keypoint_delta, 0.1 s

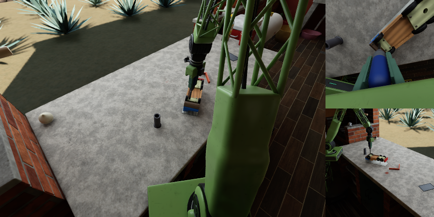R 172 535 658, 0 100 -3, 70 2 71, 32. Base. Head -8 48. Camera 740, 0 74 67, 100 0 0

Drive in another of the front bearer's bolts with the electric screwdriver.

R499503500525501525479499479 E501500
